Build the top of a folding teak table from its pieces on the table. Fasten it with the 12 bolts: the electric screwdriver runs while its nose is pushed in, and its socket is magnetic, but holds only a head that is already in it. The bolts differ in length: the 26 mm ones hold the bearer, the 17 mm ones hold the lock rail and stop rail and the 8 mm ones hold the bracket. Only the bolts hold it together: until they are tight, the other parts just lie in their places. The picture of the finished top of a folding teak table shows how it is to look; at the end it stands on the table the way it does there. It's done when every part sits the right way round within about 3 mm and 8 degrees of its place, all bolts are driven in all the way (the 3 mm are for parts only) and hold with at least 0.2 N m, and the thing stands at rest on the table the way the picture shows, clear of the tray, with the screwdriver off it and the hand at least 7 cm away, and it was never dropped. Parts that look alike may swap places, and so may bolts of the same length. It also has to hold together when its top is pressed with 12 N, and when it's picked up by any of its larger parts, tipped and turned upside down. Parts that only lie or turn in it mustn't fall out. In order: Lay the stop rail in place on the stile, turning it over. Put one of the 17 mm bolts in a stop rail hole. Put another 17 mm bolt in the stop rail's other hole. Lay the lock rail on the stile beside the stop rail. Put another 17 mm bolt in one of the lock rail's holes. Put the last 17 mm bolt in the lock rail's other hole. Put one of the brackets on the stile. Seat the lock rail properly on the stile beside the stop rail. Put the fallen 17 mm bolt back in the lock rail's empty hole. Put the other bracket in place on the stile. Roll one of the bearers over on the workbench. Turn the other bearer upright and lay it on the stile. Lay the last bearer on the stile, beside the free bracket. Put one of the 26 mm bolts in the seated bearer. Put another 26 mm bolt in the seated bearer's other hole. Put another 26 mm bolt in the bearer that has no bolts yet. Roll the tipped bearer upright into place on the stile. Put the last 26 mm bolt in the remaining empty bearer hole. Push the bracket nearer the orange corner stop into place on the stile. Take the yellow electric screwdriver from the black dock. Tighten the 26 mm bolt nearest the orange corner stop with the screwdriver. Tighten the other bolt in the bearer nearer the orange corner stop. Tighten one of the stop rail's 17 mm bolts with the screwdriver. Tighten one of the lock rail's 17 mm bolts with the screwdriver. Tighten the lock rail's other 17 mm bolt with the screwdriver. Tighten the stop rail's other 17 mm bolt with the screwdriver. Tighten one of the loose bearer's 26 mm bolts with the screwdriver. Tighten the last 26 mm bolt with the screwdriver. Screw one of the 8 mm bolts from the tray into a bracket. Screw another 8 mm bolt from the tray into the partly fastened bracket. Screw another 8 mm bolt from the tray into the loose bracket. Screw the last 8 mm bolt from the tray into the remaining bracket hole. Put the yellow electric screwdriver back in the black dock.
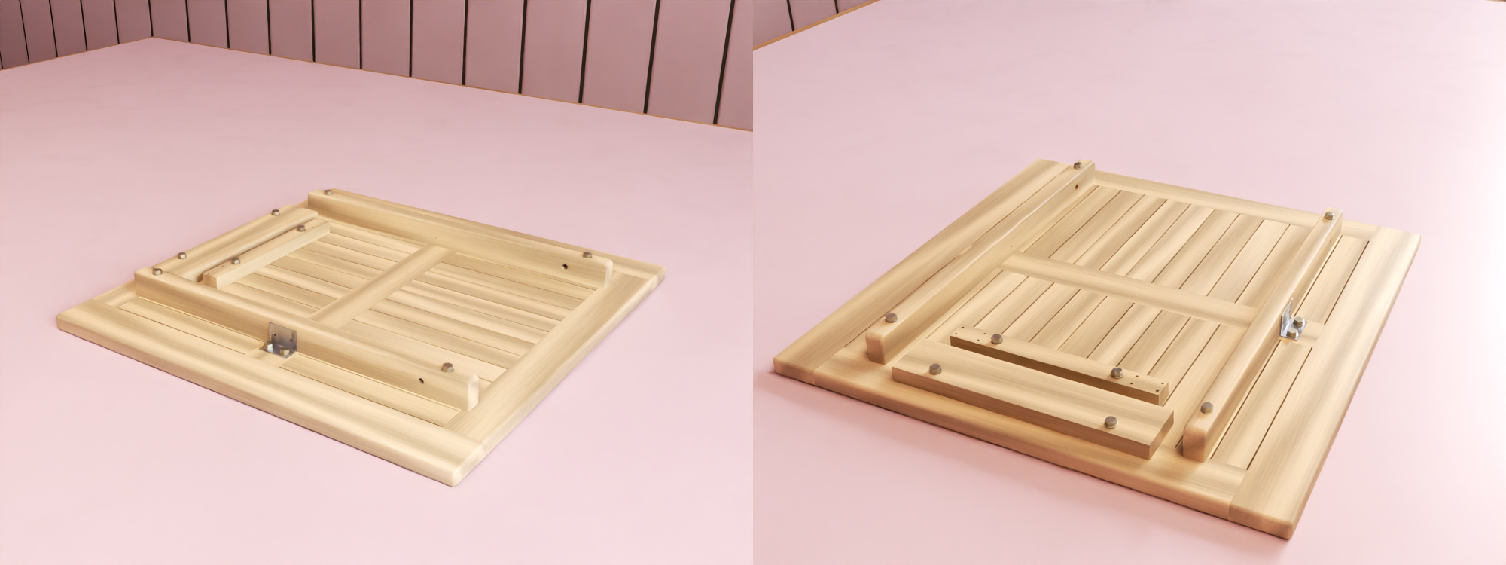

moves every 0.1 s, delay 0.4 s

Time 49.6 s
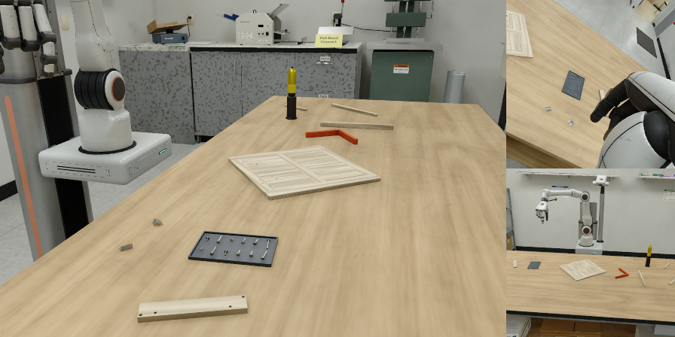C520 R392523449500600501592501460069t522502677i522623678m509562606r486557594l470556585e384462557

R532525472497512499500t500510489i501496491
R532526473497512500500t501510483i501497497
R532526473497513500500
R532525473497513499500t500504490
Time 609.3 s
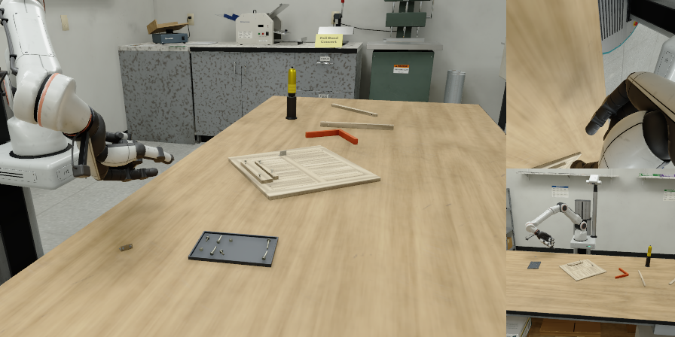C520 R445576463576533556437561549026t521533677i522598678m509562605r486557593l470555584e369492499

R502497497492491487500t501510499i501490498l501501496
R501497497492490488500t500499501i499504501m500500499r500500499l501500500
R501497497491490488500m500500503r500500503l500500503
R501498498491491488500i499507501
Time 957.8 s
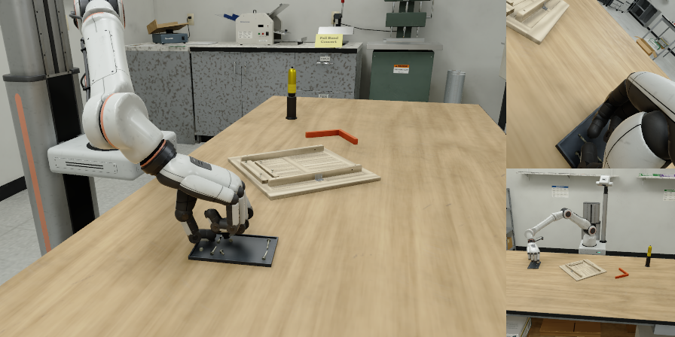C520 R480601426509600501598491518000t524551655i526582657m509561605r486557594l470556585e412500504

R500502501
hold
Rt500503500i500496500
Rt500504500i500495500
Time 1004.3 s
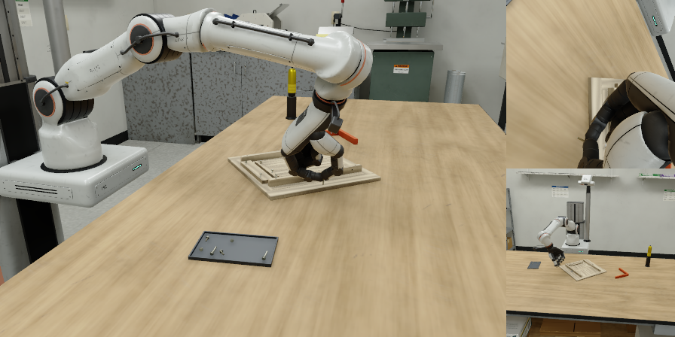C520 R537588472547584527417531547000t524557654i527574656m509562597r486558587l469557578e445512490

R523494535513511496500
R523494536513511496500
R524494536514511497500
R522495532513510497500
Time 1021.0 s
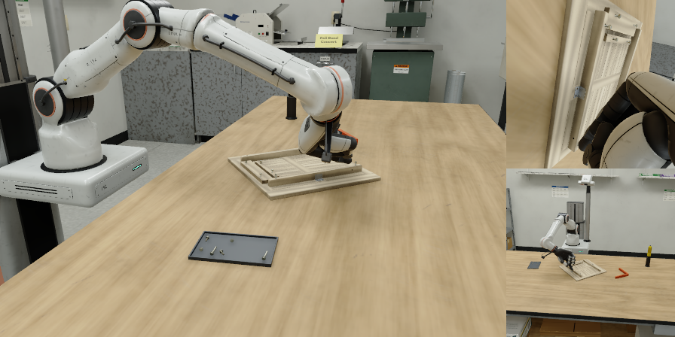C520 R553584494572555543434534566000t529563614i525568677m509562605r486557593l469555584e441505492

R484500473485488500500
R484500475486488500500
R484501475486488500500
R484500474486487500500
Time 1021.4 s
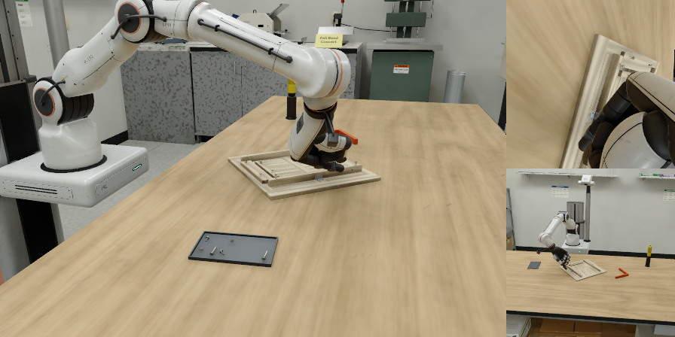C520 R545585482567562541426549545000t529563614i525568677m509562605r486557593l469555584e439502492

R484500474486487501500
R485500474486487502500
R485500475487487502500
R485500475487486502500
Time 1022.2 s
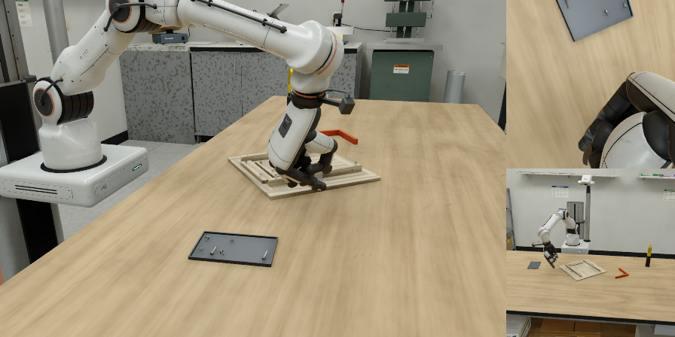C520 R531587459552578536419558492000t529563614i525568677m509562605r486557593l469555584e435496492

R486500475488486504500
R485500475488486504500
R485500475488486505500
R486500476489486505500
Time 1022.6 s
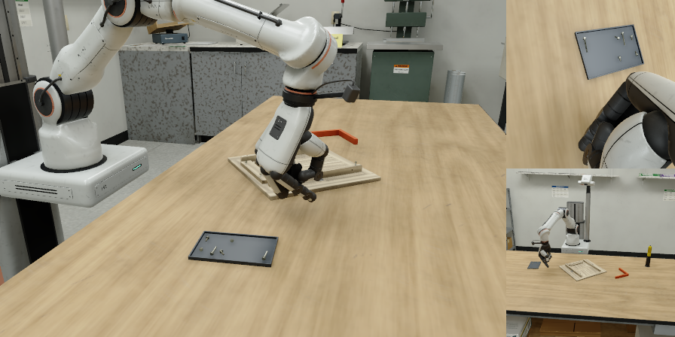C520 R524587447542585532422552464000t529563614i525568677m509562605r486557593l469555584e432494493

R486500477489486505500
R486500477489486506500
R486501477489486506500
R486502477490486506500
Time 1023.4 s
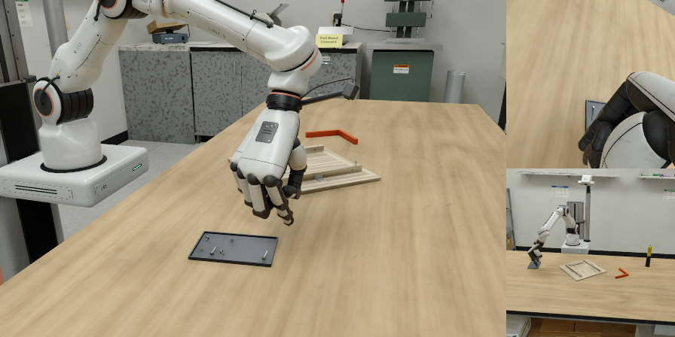C520 R510589425517597516443523421000t529563614i525568677m509562605r486557593l469555584e429489494

R492507488494493504500
R495508493496496502500
R498507497498498501500
R499505500
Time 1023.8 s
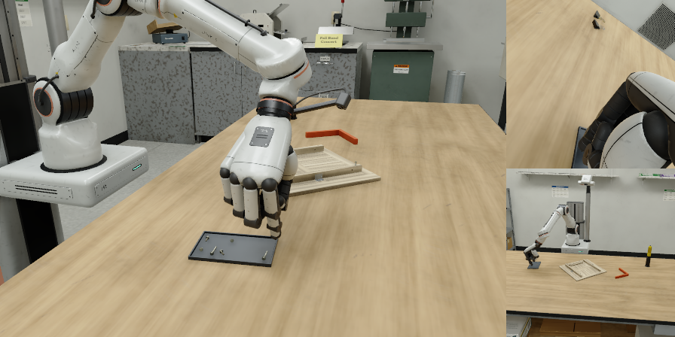C520 R504590414505600505459507409000t529563614i525568677m509562605r486557593l469555584e427488494

R499502500
R499500501
hold
hold
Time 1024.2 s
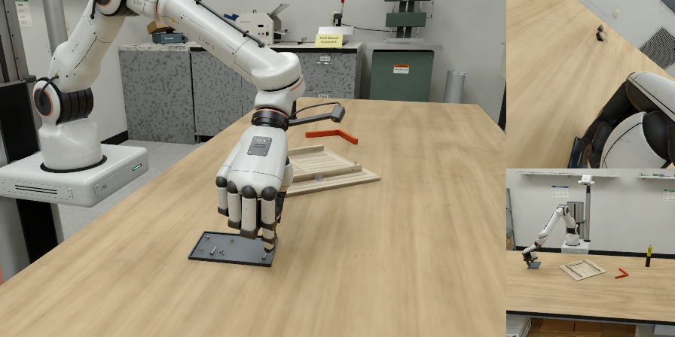C520 R502593410500600500466500406000t529563614i525568677m509562605r486557593l469555584e427488493

hold
hold
hold
R499501500
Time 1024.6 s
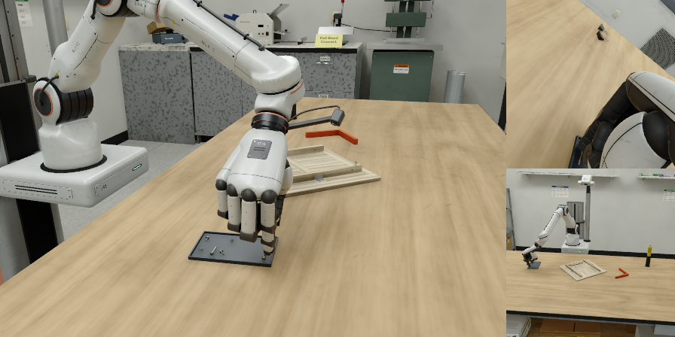C520 R502594410500600500466499406000t529563614i525568677m509562605r486557593l469555584e427489493

R499503500
R500503500
R500501500
hold
R499500501
hold
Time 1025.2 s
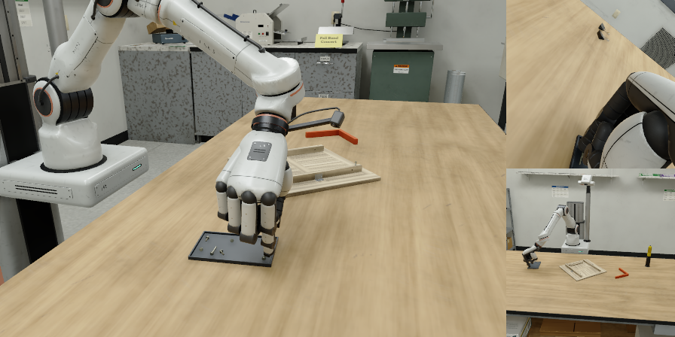C520 R502595410500600500466500406000t529563614i525568677m509562605r486557593l469555584e428489493

R499500501
hold
R498500501
R497500501
R497500502
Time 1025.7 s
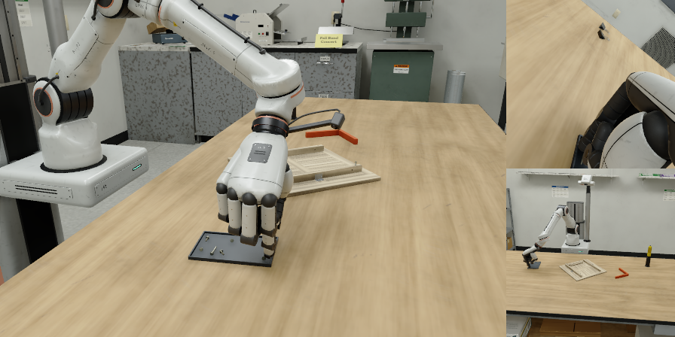C520 R502596410500600500466499406000t529563614i525568677m509562605r486557593l469555584e428489493

hold
R498499502
R498500501
R498500501
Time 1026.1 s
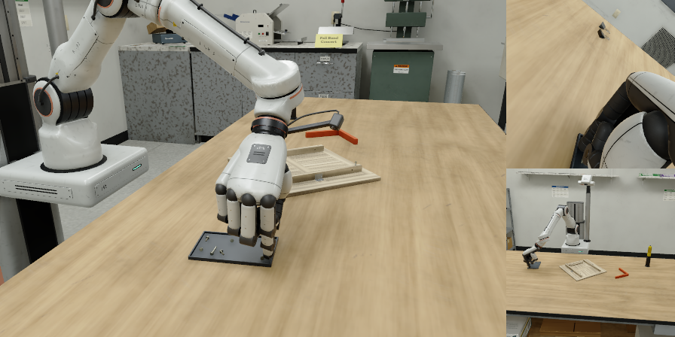C520 R501596410500600500466499406000t529563614i525568677m509562605r486557593l469555584e428489493

R497501502
R497500502
R497500502
R497500502
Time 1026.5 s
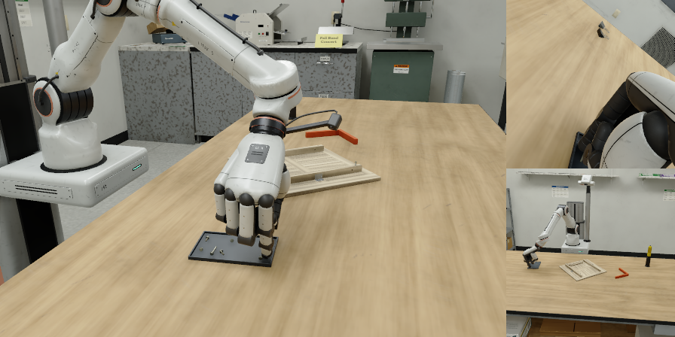C520 R501596411500600499466499406000t529563614i525568677m509562605r486557593l469555584e427488494

R497500503i500499500
R496500503
Ri500501500
hold
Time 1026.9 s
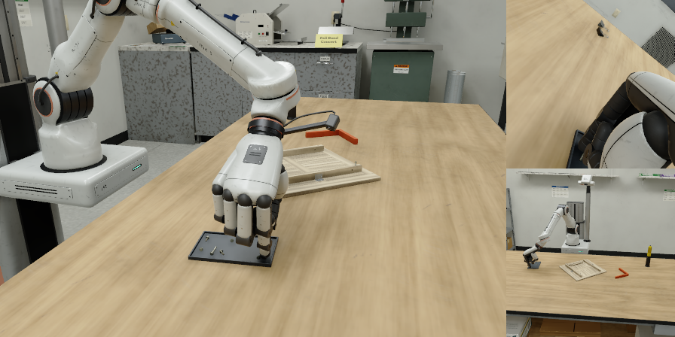C520 R500597411500600499466499406000t529563614i525567677m509562605r486557593l469555584e427488494

hold
Ri499503501
hold
Ri499504501
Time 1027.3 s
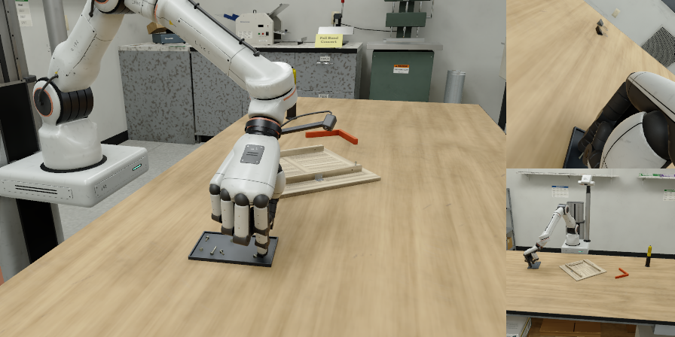C520 R499597412500600499466499406000t529563614i525566676m509562605r486557593l469555584e426487494

R499496500i499504501
R498492500
R493488503
R486485506i500503501
R482484507i500502501
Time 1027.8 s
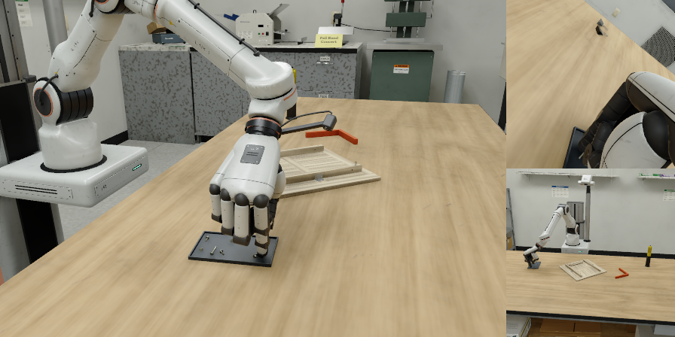C520 R499597412500600500466500406000t529563614i525566676m509562605r486557593l469555584e426487494

R482483507
R482483507
R483484507
R488489505
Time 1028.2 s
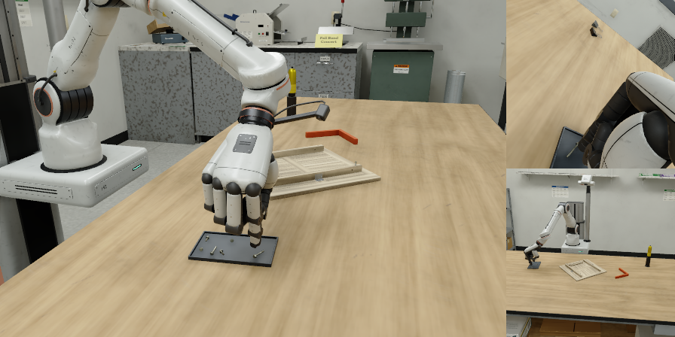C520 R495592414500600499466499406000t529563614i525567676m509562605r486557593l469555584e423484496

hold
hold
hold
hold
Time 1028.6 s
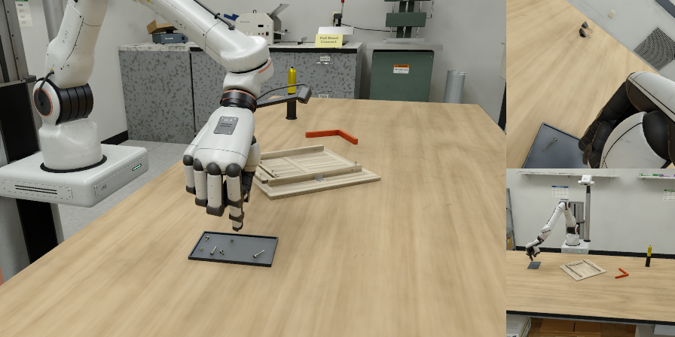C520 R487585417500600499466499406000t529563614i525568677m509562605r486557593l469555584e415477500

hold
hold
hold
hold
hold
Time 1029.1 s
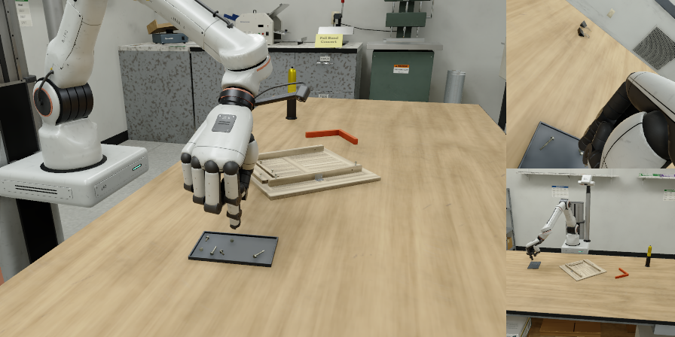C520 R487585417500600500466499406000t529563614i525568677m509562605r486557593l469555584e415477501

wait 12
Rt500500505i499507502
Rt499495530i497529506
Rt495468556i496557504
Rt493437556i498567498l501500500
Rt494432532i500548495
Rt497454507
Rt499478496i500509497
Rt499491497
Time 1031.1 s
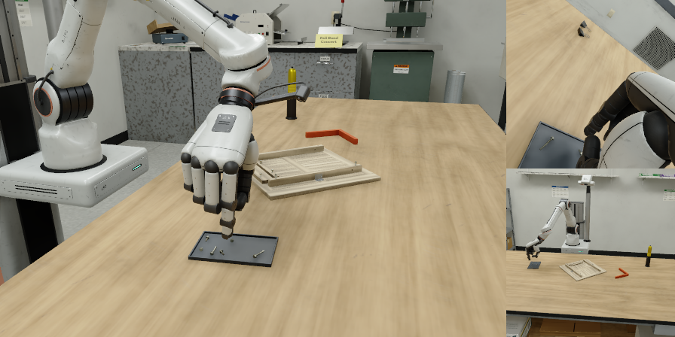C520 R487585417500600500466499406016t526548658i521610683m509562605r486557593l469555584e415477501

hold
hold
Rt500502501i500501500
R499499500501499500500t500513502i500495501
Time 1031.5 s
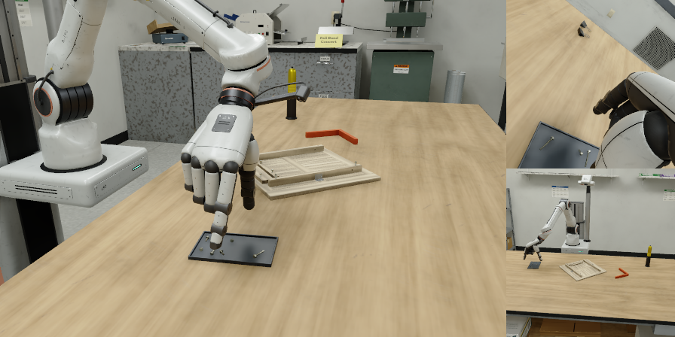C520 R487585417500600500466499406094t522488676i522644678m509562605r486557593l469555584e415477501

R500498499502497500500t500518502i500489501
R500498497504495501500i500487500
R500498496507493501500t500510499i500491499
R501498495509491502500t500510499i500491499
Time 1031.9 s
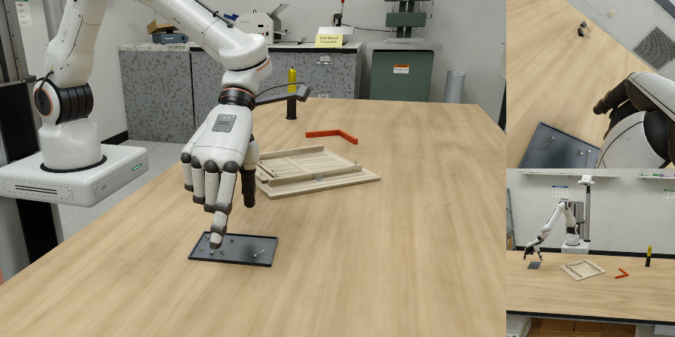C520 R487585417500600500466500406097t521485675i521644678m509562605r486557593l469555584e415477501

R501497494510488502500t500512500i500489500
R501497494511487501500t500513500i500487500
R501498494511486500500t500511498i500487497
R502498494510486499500t500510494i500488490
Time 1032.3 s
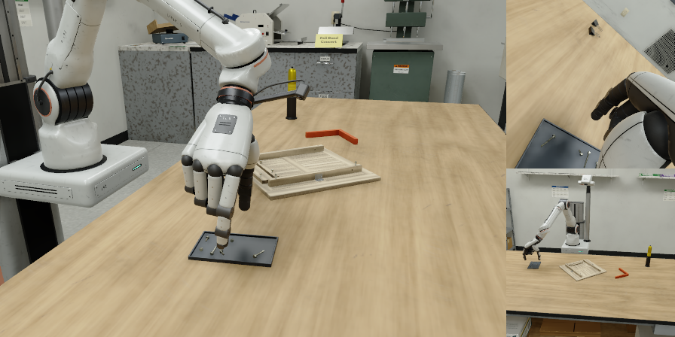C520 R487584416498600506473505404072t521503677i521630678m509562605r486557593l469555584e414477499

R501499494509486498500t500509487i501488482
R501500494508485497500t501509484i502489482
R501500494508485496500t500503492i502490489
R501500495507485496500t502505490i502490496
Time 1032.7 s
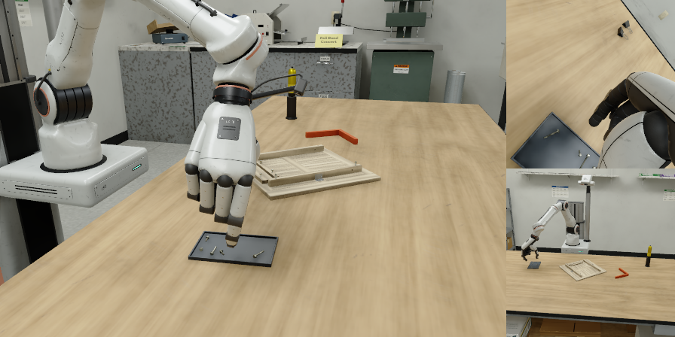C520 R488584414493597521491521403049t521518676i522615677m509562605r486557593l469555584e414479494

R501501495506485495500t502509494i501490499
R501500495504485494500t502512494i501488500
R501501495503484493500i501488500
R501501495502484493500t501506500i501495500
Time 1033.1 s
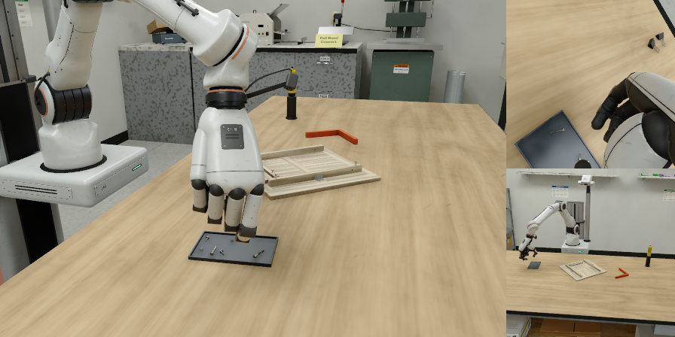C520 R489584412489594533517535408030t522529661i524598657m509562605r486557593l469555584e414481489

R501502496501485492500t500506500i500495500
R501502496500486492500t500508500i500498500
R500502497498486492500t500509500
R500503497496485491500t500500499i500497499
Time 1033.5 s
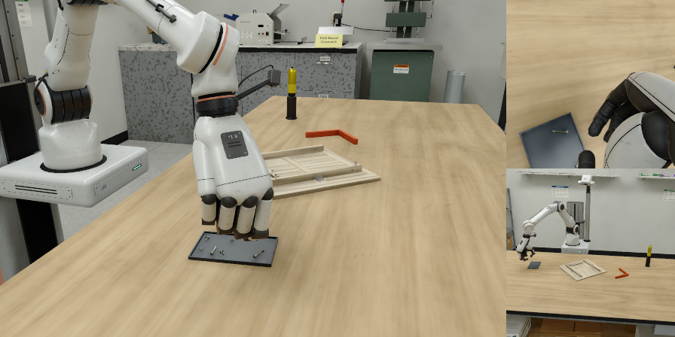C520 R490584410487593536539538416013t524540655i525586657m509562605r486557593l469555584e412483485

R500503497495486491500t500500498i501495497m500500497r500501497l501501497
R500504497494487491500t500502498i501493497m500500495r500500496l501501496
R500505498492488491500r500500496
R500506498490488492500m500500495r500500496l501501496
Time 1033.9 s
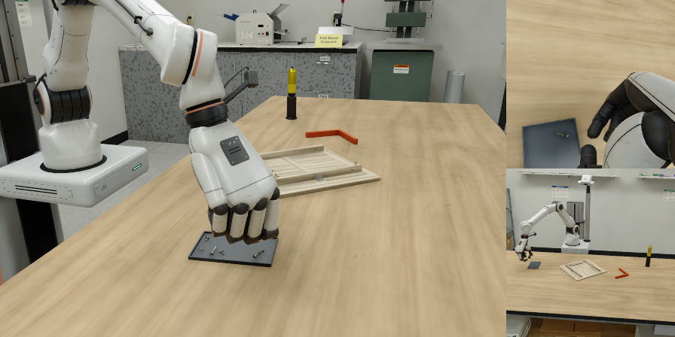C520 R490586408489594532564531430001t524549655i525582657m509562605r486557593l469555584e410483483

R500506498489489493500t500503500m500500496r500500496
R500507499489491494500t500501502i499506503m500500503r500500503l500498504
R500506499489493495500i499506503m500500503r500501505l500499506
R499505499491495496500i499505502m500500503
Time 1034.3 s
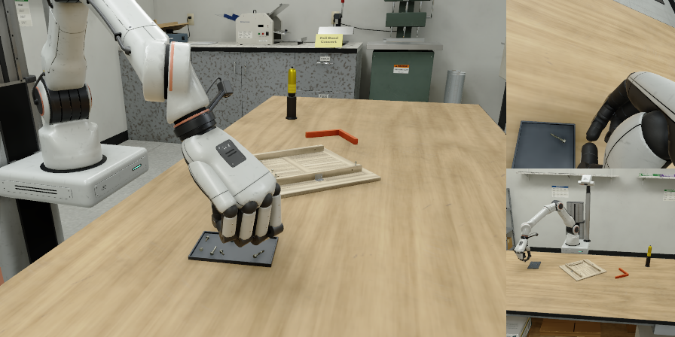C520 R492588405495598520580515443000t525551653i527576654m509562600r486557589l470556581e407481483

R499504500494497497500m500500503r500500503l500500502
R499502500497498499500
Rm499500503
Rm499501503
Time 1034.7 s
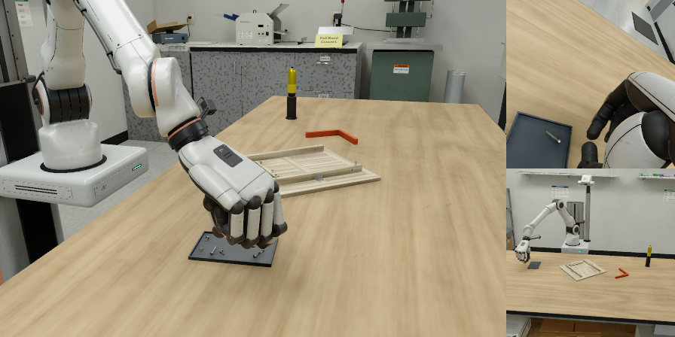C520 R492591403501600503588500453000t525552655i526580657m509562601r486558592l470555584e405479485

hold
hold
Rm500500501
hold
hold
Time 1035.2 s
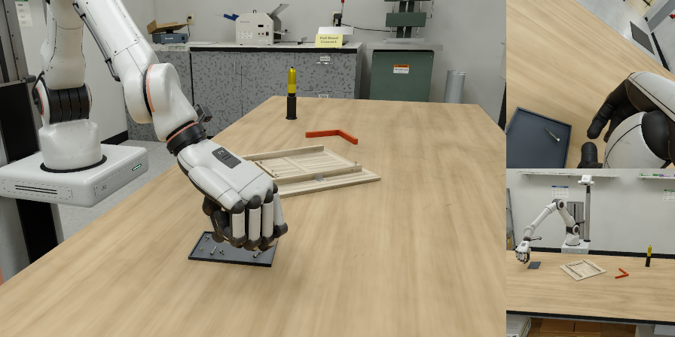C520 R492592402503600499589497455000t525552655i526582657m509562604r486557594l469555585e404479485

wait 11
R501501504
R504506512500501499500
R507509518499502499500
R508510520
R507509517499501500500
R504510511
R502509506
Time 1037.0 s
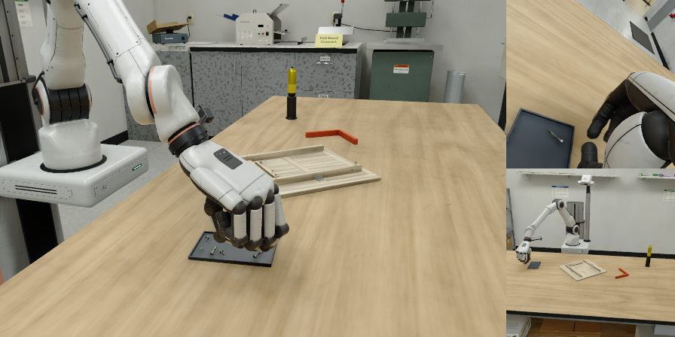C520 R493593404503600499589497455000t525552655i526582657m509562606r486557594l469555585e405478486

R500508503
R500505501
hold
hold
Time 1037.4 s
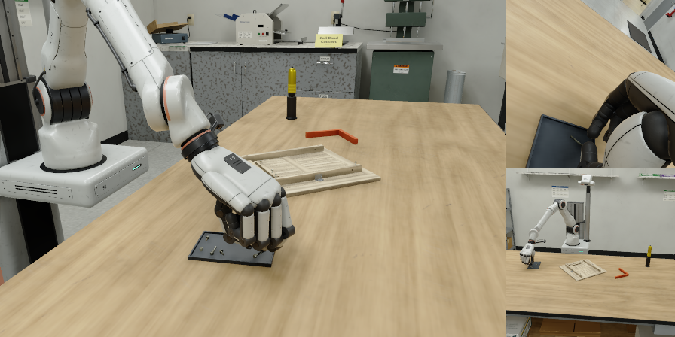C520 R497598411503600498588496453000t525552655i526582657m509562606r486557594l469555585e406478489

hold
hold
hold
R499499501
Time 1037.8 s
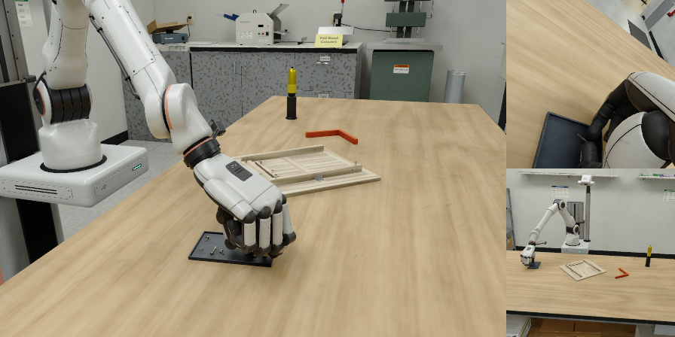C520 R497601412503600498588496453000t525552655i526582657m509562606r486557594l469555585e407479488

R499501501
R499502501
R499502501
R499502501
R499502501
R499503501
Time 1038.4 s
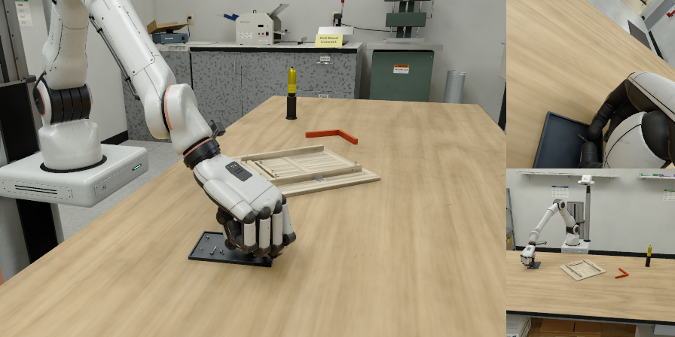C520 R497602412503600498588496453000t525552655i526582657m509562606r486557594l469555585e407479488

hold
R499502501t500503500i500496500
Rt500504500
Rt500504500
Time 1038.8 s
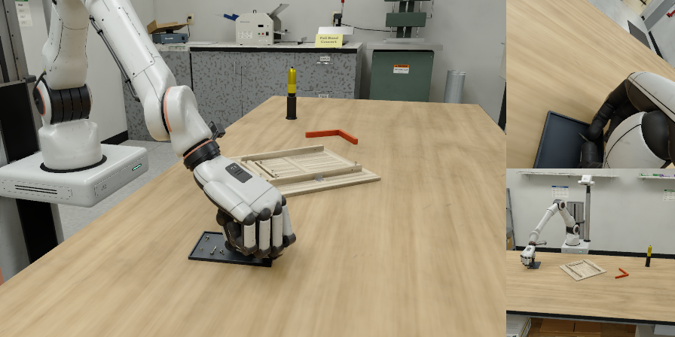C520 R497602412504600498588496453000t525552655i526581656m509562606r486557594l469555585e408479487

R499501501t500504501i501496501
hold
Rt500503500i501496501
Rt500502499i500498499m500500499r500500499l501500499
Rt500504498i500496498m500500495r500500496l501501496
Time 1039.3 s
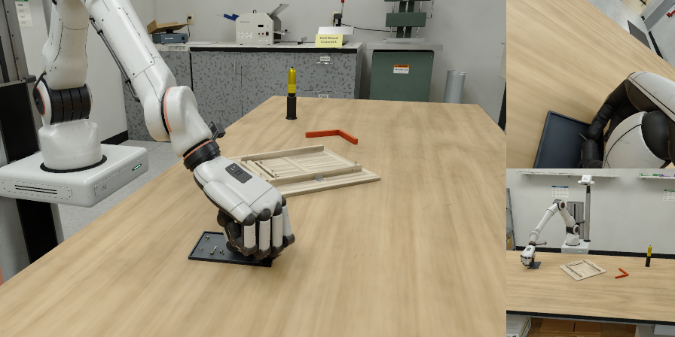C520 R497602412504600498588496453000t525556654i526578656m509561605r486557594l469555585e408479487

Ri500497498
Rm500500495r500500496l501501496
Rm500500495r500500496l501501496
R499500501r500500496
